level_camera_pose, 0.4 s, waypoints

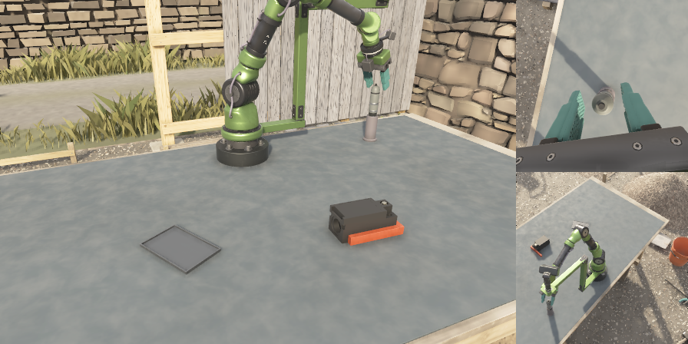R 402 295 1315, 32 90 30, 70 -1 -72, 50. Camera 493, 0 43 90, 100 1 0
R600574579532590530570499428050

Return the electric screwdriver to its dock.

R600560579
